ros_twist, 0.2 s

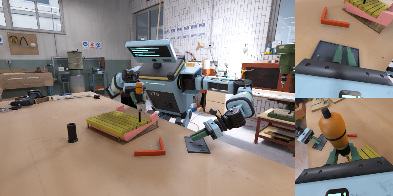R 601 189 951, 42 71 -56, 86 -51 0, 35. L 512 450 792, 46 -74 -50, -85 -53 -1, 13. Base. Camera 1240 719 1153, -78 -59 -22, -60 80 0

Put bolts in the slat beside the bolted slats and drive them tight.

right_twist: {linear: {x: 0.022, y: -0.020, z: -0.005}, angular: {x: 0.00, y: 0.00, z: 0.00}}
right_gripper: {position: 0.000}
left_twist: {linear: {x: 0.000, y: 0.000, z: 0.000}, angular: {x: 0.00, y: 0.00, z: 0.00}}
left_gripper: {position: 0.013}
cmd_vel: {linear: {x: 0.000, y: 0.000}, angular: {z: 0.00}}
